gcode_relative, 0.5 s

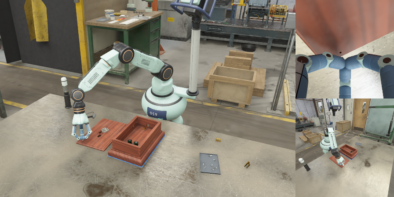R 582 -230 32, 26 21 -94, 73 59 33, 0, tips 0 -8 132, 7 5 132, -6 4 132. Base. Camera 1561 565 907, -82 -34 -45, -39 92 2

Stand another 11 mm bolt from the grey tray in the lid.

G91 G1 X-0.8 Y-0.2 Z-7.4 A0.4 B0.0 C-0.3 S0.0
